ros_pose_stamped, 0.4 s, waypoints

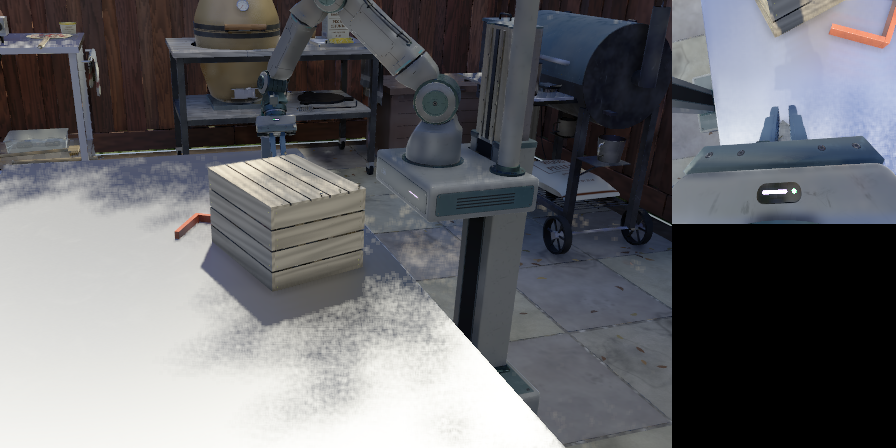R 424 -235 119, 5 52 -85, 99 -13 -2, 13. Base. Camera 855 1555 662, -30 -88 -37, -95 31 2
pose: {position: {x: 0.4242, y: -0.2353, z: 0.1187}, orientation: {x: -0.724, y: -0.633, z: -0.198, w: 0.189}}
gripper: {position: 0.0130}
base: {forward: 0.0000, left: 0.0000, turn_left: 0.000}

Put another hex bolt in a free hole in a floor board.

pose: {position: {x: 0.3967, y: -0.3335, z: 0.0589}, orientation: {x: -0.813, y: -0.581, z: -0.036, w: 0.022}}
